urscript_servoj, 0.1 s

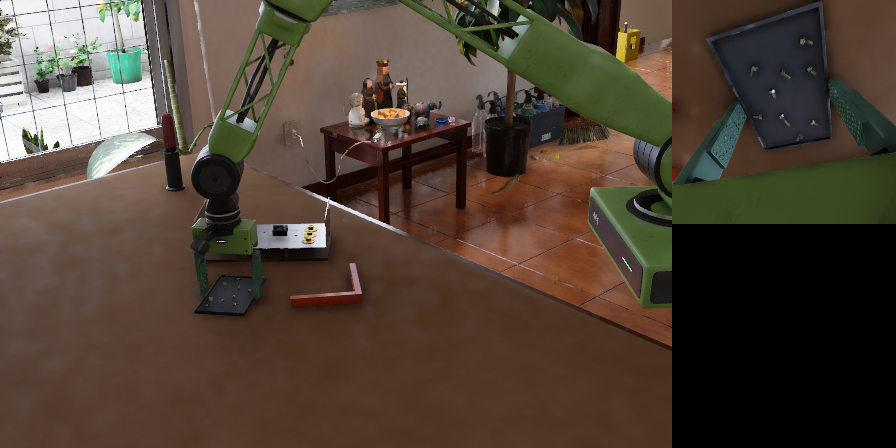R joints -2 52 100 0 28 102, 887 25 14, 0 0 -100, 99 -17 0, 96. Torso joints 632. Base. Camera 608 1386 725, 5 -92 -39, -100 -4 -4
servoj([-0.0306, 0.9059, 1.7513, -0.0072, 0.4845, 1.7730])
rq_move(20)
set_torso([0.632])
set_base([0.000, 0.000, 0.0000])

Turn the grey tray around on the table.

servoj([-0.0310, 0.9062, 1.7527, -0.0065, 0.4831, 1.7727])
rq_move(0)
